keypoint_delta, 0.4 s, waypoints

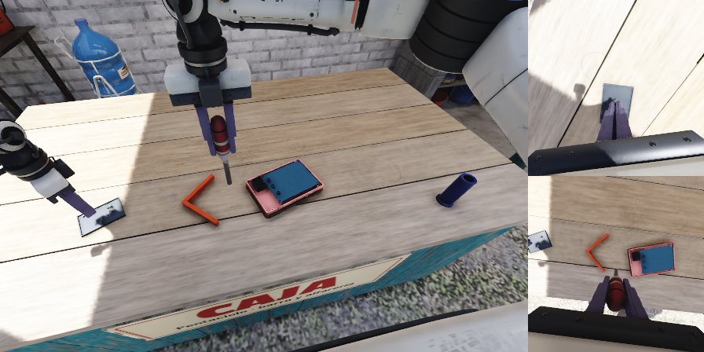R -88 317 354, 0 100 0, 98 -1 20, 30. L -479 520 322, 5 100 1, -79 4 62, 3. Base. Camera 565, 0 76 65, 100 0 0

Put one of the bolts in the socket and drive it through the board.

R501500500528500505470500493 L512472501538497507520496503 B500500500
